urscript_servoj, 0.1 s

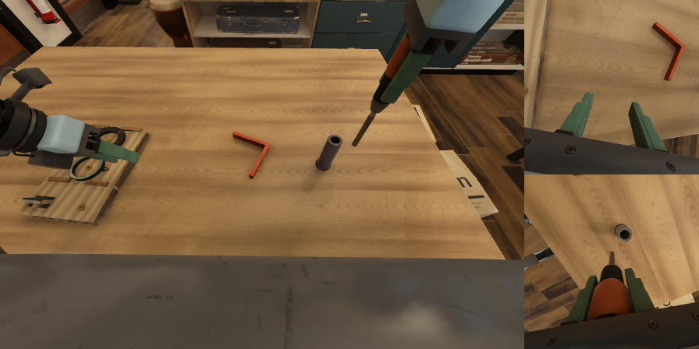R joints 142 42 -85 104 -70 105 -10, 474 -199 295, 0 0 -100, 97 -26 0, 37. L joints 122 82 -83 135 93 -70 -135, 420 289 170, 31 -31 -90, -17 -95 27, 50. Torso joints 347. Base. Camera 201 0 471, 51 1 -86, 1 -100 0
servoj([2.4779, 0.7378, -1.4763, 1.8115, -1.2244, 1.8267, -0.1799]) # right
rq_move(170) # right
servoj([2.1346, 1.4376, -1.4469, 2.3506, 1.6189, -1.2211, -2.3488]) # left
rq_move(139) # left
set_torso([0.347])
set_base([0.000, 0.000, 0.0000])

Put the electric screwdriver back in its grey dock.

servoj([2.4807, 0.7369, -1.4749, 1.8133, -1.2220, 1.8284, -0.1764]) # right
rq_move(254) # right
servoj([2.1349, 1.4417, -1.4464, 2.3533, 1.6198, -1.2203, -2.3501]) # left
set_base([0.000, -0.013, 0.0003])
